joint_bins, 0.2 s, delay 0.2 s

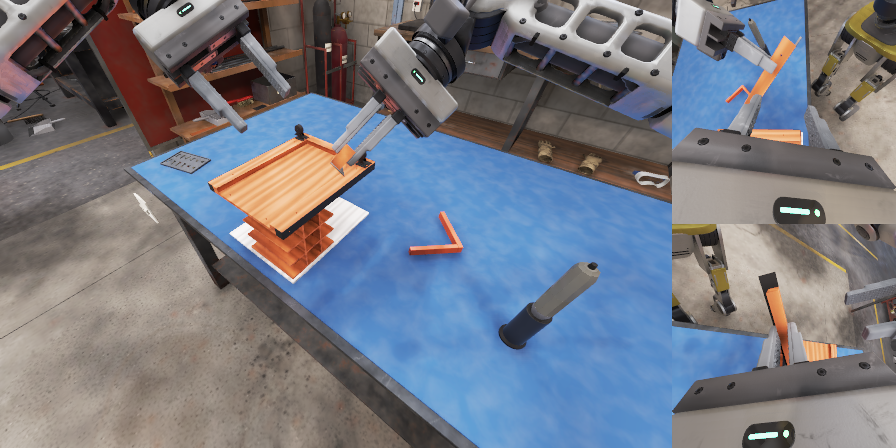R joints 94 34 -79 86 -43 79 66, 420 -14 1115, -35 70 -63, 34 72 61, 12. L joints 89 33 -60 73 -52 101 -92, 456 94 1159, -33 -66 -68, -63 69 -36, 61. Torso joints 409. Base. Head 0 45. Camera 122 0 1284, 71 0 -71, 0 -100 0

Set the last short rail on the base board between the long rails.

128 127 128 128 128 128 128 0 122 123 133 131 127 122 107 141 128 128 128 128 128 128
